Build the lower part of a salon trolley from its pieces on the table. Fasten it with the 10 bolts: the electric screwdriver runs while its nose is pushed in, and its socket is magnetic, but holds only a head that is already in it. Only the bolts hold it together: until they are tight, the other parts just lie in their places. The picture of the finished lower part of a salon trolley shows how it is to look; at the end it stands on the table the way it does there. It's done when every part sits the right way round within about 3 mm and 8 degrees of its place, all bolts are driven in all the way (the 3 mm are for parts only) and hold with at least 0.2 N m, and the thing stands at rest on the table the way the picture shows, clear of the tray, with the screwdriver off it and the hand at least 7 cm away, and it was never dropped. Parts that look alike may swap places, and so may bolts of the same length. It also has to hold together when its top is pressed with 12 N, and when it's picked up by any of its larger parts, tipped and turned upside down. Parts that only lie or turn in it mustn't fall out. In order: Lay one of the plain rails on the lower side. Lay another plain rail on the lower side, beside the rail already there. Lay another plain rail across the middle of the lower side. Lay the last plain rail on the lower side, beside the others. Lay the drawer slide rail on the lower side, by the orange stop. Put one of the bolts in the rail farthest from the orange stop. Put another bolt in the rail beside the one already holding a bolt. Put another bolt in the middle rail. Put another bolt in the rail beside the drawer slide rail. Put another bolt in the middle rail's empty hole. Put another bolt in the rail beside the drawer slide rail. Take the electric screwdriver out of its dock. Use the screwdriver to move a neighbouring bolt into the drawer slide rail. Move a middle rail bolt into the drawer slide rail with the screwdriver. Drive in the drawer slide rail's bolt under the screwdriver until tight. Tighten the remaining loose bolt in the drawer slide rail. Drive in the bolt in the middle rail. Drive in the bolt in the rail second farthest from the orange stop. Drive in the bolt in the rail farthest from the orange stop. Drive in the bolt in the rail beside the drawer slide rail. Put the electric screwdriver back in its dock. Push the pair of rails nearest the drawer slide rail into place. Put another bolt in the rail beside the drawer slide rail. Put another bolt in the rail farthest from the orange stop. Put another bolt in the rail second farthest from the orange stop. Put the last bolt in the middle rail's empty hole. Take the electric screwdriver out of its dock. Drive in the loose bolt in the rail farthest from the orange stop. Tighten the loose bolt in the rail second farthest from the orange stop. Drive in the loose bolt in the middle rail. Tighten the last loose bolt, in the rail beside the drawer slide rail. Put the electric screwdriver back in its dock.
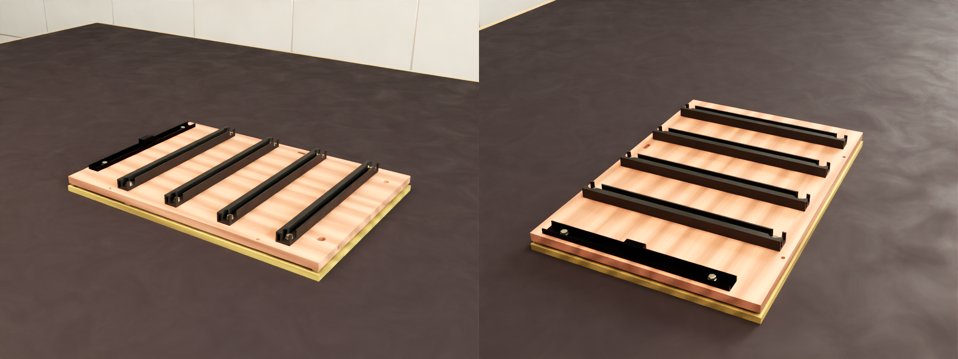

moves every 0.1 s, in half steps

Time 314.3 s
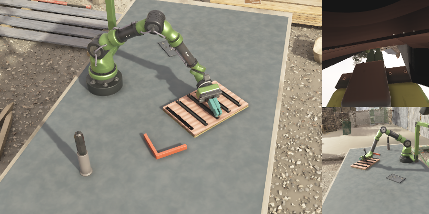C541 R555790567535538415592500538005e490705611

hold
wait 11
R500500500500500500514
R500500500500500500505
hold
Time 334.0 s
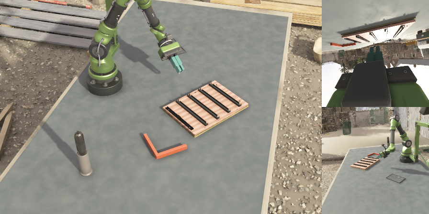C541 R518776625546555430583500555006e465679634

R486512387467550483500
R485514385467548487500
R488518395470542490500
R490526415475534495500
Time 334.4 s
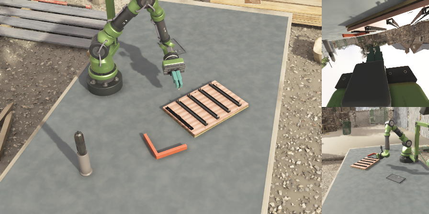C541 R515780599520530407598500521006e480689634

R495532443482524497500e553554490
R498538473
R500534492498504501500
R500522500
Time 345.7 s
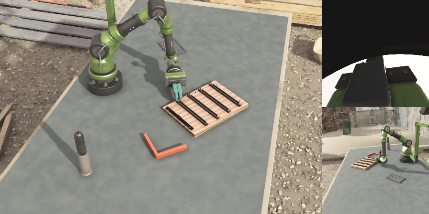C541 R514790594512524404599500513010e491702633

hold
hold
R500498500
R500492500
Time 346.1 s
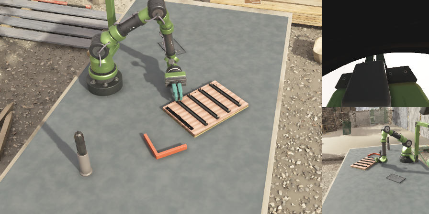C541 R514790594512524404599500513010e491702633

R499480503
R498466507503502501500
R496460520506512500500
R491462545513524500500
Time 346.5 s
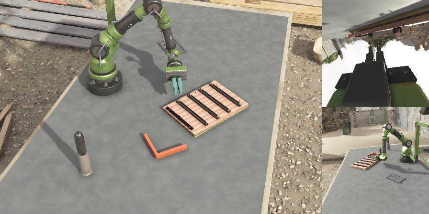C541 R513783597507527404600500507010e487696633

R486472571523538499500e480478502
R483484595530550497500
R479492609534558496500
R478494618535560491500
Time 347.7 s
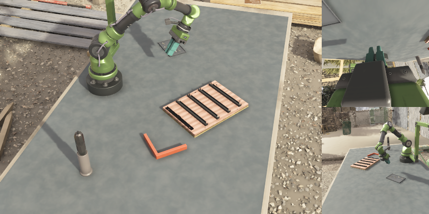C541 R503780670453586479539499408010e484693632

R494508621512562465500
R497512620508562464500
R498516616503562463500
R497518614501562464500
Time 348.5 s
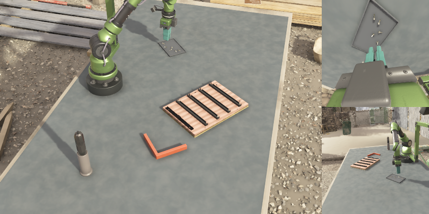C541 R501789714495600501459499409010e476689653

R504538539496524487500
R501532516498512492500
R501522504
hold
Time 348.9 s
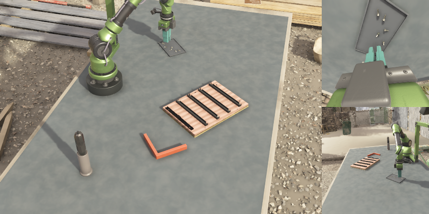C541 R502795718500600499451499413010e476692660

hold
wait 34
R498500501
R492502502501500504500
R485502507504500507500
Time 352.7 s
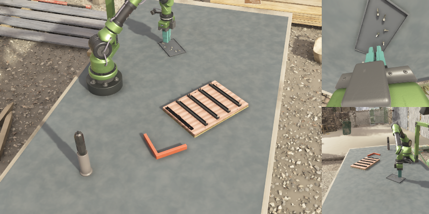C541 R501795718499600500452499412010e477692660

R476504511507500510500
R469506516509502514500
R469510516509502516500
R474512512506500513500
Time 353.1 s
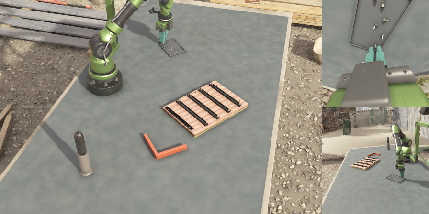C541 R495796721490599505451500413010e479694658

R483512505504500507500
R492514502
R498512501
R500508500
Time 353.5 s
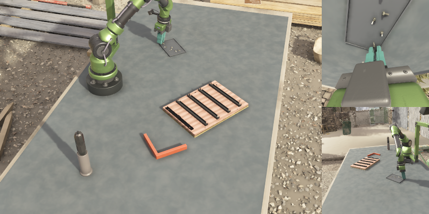C541 R493799722486599507451500413010e480695659

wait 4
R500502500
hold
R500498500
hold
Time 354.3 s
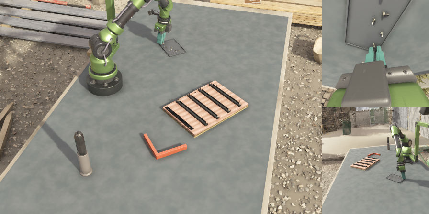C541 R493799721486599507451500413010e480695659

hold
R499500503
R499502503
hold
R502502499
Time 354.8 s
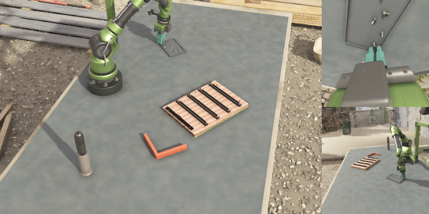C541 R493799722486599507451500413011e480695659

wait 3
R500502500500500500497
hold
R500500500500500500508
hold
hold
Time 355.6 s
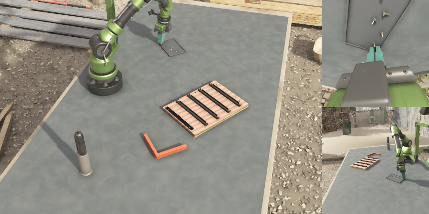C541 R493799722486599507451500413006e480696659

R500502500500500500497
hold
R500500500500500500497
hold
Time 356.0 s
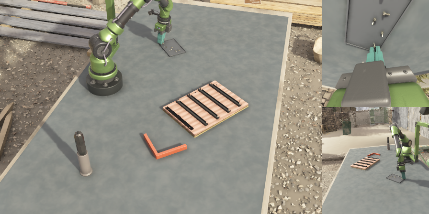C541 R493799722486599507451500413005e480696659

hold
hold
hold
R500500500500500500508
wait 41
R500500500500500500504
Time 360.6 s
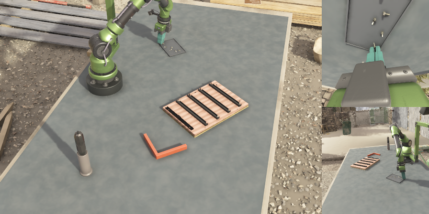C541 R493799722486599507451500413006e480696659

R500492500
R500482500
R501468496501498502500
R501456491501492504500
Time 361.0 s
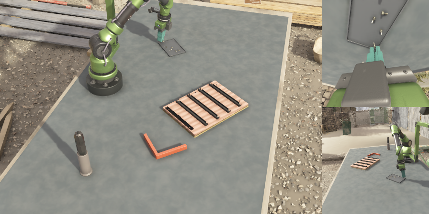C541 R493794721486599507452499412005e479694658

R506452471505480509500
R511456446507466515500
R515462420507452523500
R519466404504440528500
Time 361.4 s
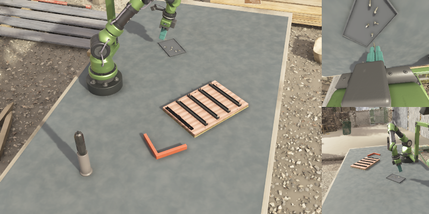C541 R496785708471596506478500402005e480691647

R520468395503436530500
R519470392499436532500
R520476389495436531500e525524471
R521484387493434531500
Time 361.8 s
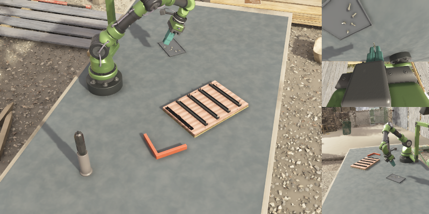C541 R500779686452587488524500403005e485694637

R525490385489432531500
R527494385484432528500
R530496386480432525500
R532496386478432524500
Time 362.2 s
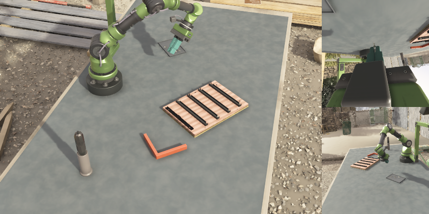C541 R506777662450574455567500426005e488698638

R532496386474432523500
R532494386472432519500
R534494387471432513500
R539498388470432511500e487486498
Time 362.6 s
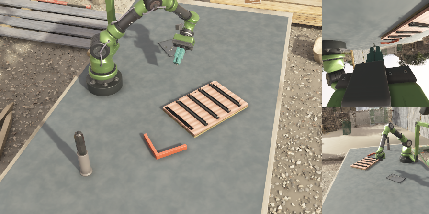C541 R513776638471556423594500465005e486696641

R541502389467432508500
R543508388468432504500
R545510394468434499500
R547512402470436497500e499496482
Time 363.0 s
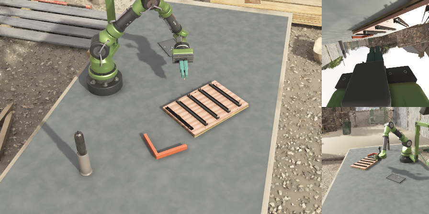C541 R522778615511536407599500512005e484693638

R541518422475444495500
R528528443482458495500
R517536466490474495500
R505538484495488497500
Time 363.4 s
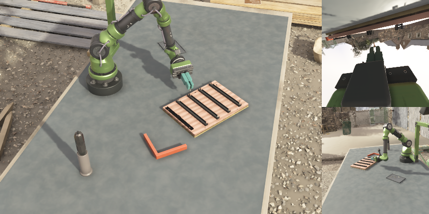C541 R528784604536524410593500537005e487696636

R501530496
R500516500500498500500
R500506500
hold
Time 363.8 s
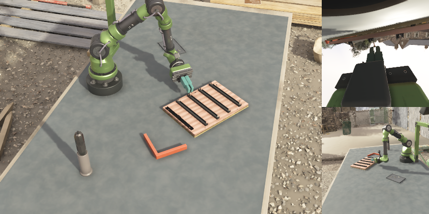C541 R528787604537524410592500538005e489699637

R500502500
hold
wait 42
R500504500
R500508500
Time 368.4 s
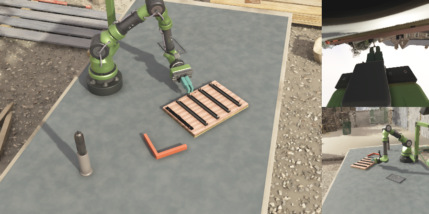C541 R528788604537524410592500538005e490700637

R501510502
R501510502
R501508502
R498506501
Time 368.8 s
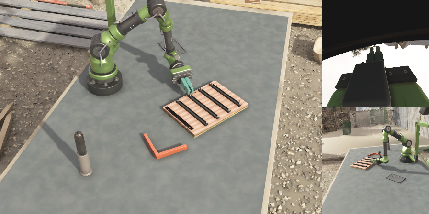C541 R528790604537524410592500538005e491702637

R498506501
hold
R501502502
hold
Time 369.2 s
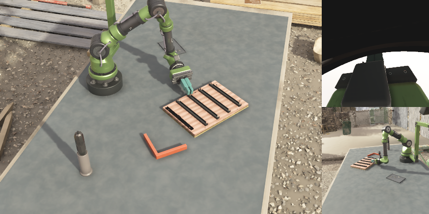C541 R527790604537524410592500538005e491702637

hold
hold
hold
hold
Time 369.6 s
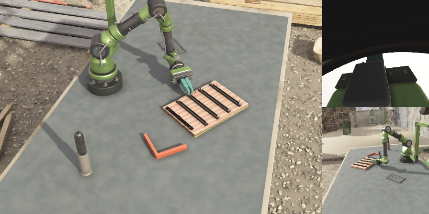C541 R527790604537524410592500538005e491702638

hold
hold
hold
hold
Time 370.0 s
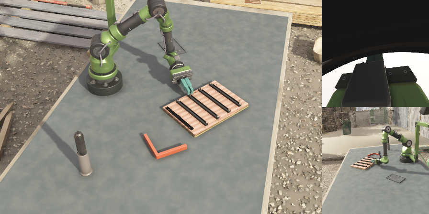C541 R527790604537524410592500538005e491702638

hold
hold
hold
hold
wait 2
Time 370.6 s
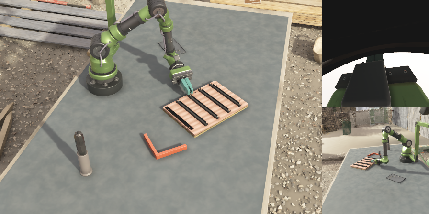C541 R527790604537524410592500538005e491702638

hold
hold
hold
hold
hold
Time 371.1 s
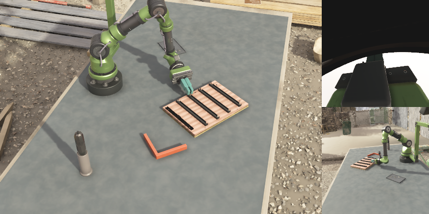C541 R527790604537524410592500538005e491702638

hold
hold
hold
hold
hold
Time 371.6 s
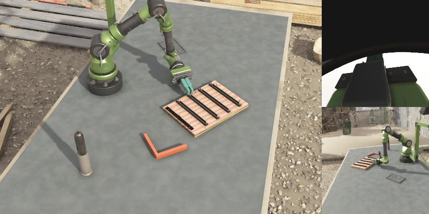C541 R527790604537524410592500538005e491702638

hold
hold
hold
hold
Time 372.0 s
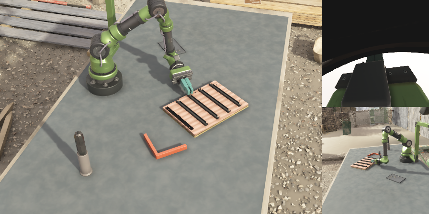C541 R527790604537524410592500538005e491702638

hold
hold
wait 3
R501500502502500499514
R501500502502500499505
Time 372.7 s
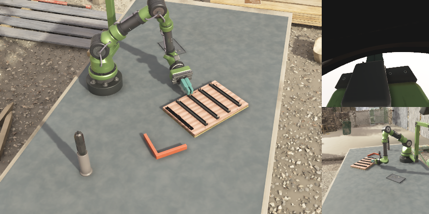C541 R527790604537524410592500538005e491702637

hold
R501500502500500500500
hold
R497500499500500500494
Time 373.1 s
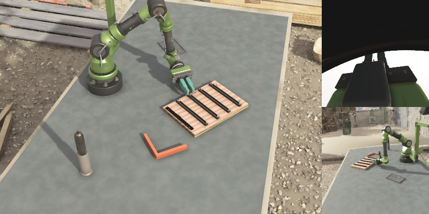C541 R528790604537524410592500538010e491702638

hold
hold
hold
R500494500
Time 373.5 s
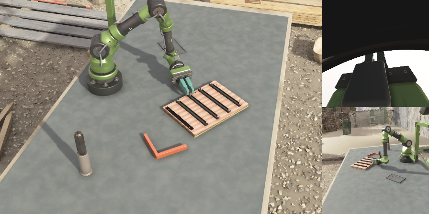C541 R527790604537524410592500538013e491702637

R500484500500500500497e491488490
R499470503503500501500
R493460513508500504500
R485460534521500508500
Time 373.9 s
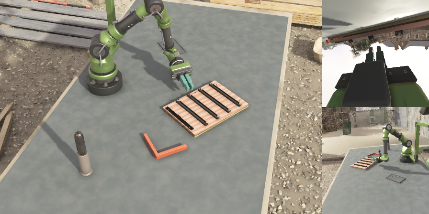C541 R527785605537527411592500539010e487696635

R475466556536502514500
R464476580551502522500
R454482596560502525500
R450484603565502526500
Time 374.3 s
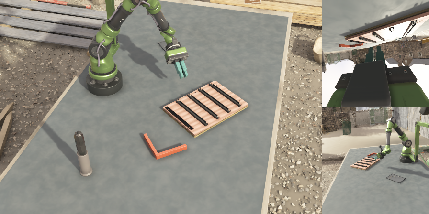C541 R519779621530560426593500537010e471682630

R449486606565500526500e416456473
R452490609562500525500
R457494612557502522500
R464498614553502521500
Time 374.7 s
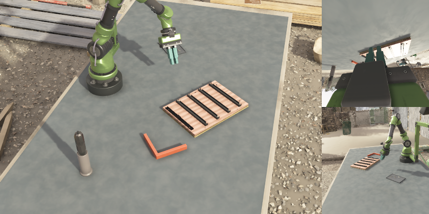C541 R510777640518587455593500537010e456675626

R468502614548502519500
R470506614545502517500
R474508613541502517500e539520477
R484512610533502513500
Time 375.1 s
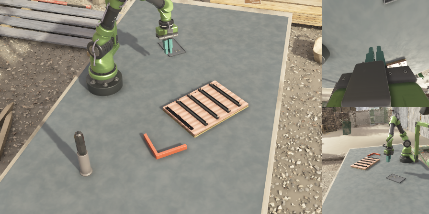C541 R503777664505599486593500536010e460677623

R496518608522502510500
R506524607512500505500
R511526603
R515526602
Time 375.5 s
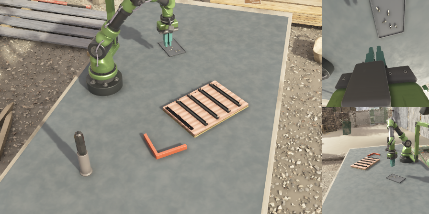C541 R503782689499600499593501536010e474684630

R517528602500502500500
R514530598
R510532587
R509536562
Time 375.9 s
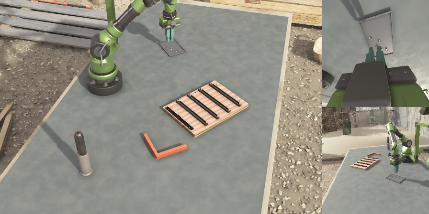C541 R505788710499600499593501536010e483694645

R507536537
R505532515e519524513
R501522504
R500512500
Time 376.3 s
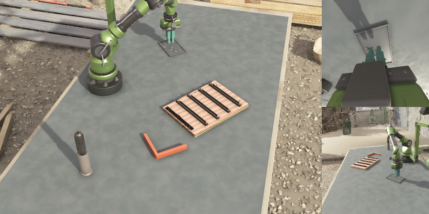C541 R506794715499600499593501536010e487699650

hold
hold
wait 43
R500500500500500500504
R501502497500494500500
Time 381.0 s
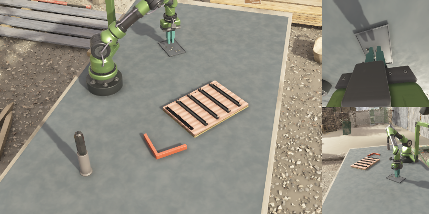C541 R506795715500600499593501536010e487700650

R504506492500486500500
R505510488500474500500
R506514486500466500500
R505516488500470500500
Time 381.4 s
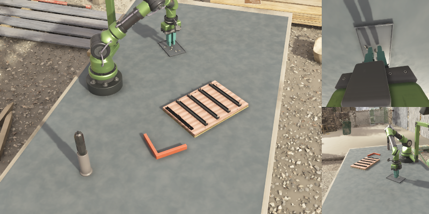C541 R507797713500600499586501551014e488700648

R501518491500482500500
R501514496500492500500
R500510500
R501506502500498500503
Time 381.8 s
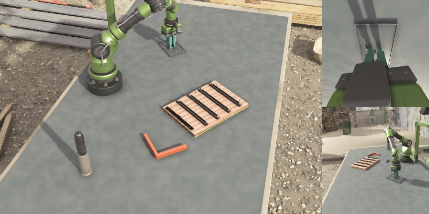C541 R507800712499600499581501558014e489702648

hold
hold
R500500500500502500495
hold
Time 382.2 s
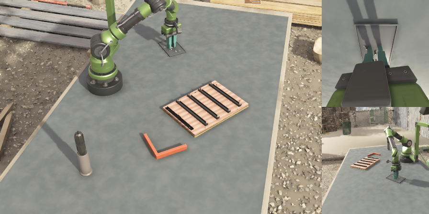C541 R507800712499600499581501558017e490702648

R500500500500500500494
hold
hold
R500500500500500500497
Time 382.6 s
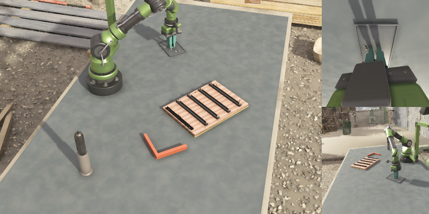C541 R507800712499600499581501559011e490702648

hold
hold
hold
R500500500500500500497
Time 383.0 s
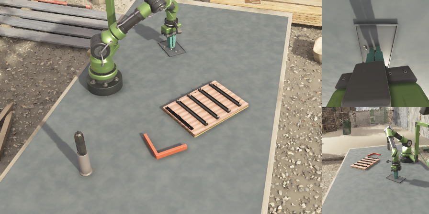C541 R507800712499600499581501558007e490702648

R500500500500500500497
hold
hold
R500500500500500500504
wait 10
R503498503
R506496506
